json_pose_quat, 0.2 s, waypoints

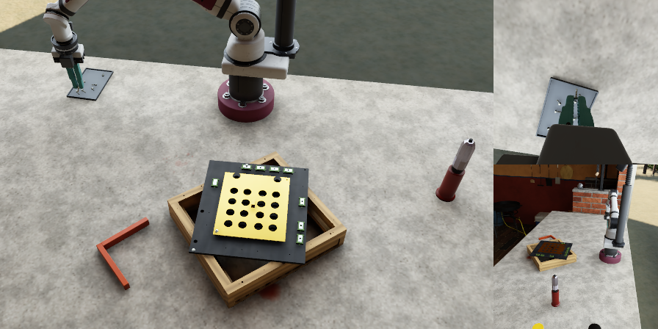R 40 -508 49, -9 -6 -99, 19 -98 4, 6. Camera 1135 170 966, -67 -10 -73, -15 99 0
{"arm": {"position": [0.040, -0.508, 0.049], "rotation": [0.025, 0.994, 0.092, -0.045], "gripper": 0.006}}

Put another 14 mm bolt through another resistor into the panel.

{"arm": {"position": [0.097, -0.488, 0.055], "rotation": [0.010, 0.987, 0.142, -0.076], "gripper": 0.000}}
